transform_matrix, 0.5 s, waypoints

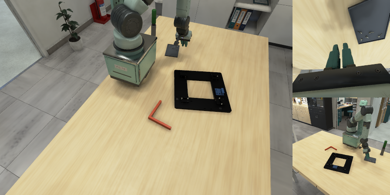R 224 349 89, 12 43 -89, -99 3 -12, 12. Camera 394 -654 743, -26 55 -79, 91 42 -1
matrix: 0.021 -0.993 0.120 0.224 -0.900 0.034 0.434 0.349 -0.435 -0.117 -0.893 0.089; gripper: 0.012

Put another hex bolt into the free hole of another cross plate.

matrix: 0.031 -0.987 0.156 0.162 -0.778 0.074 0.624 0.412 -0.628 -0.141 -0.766 0.056
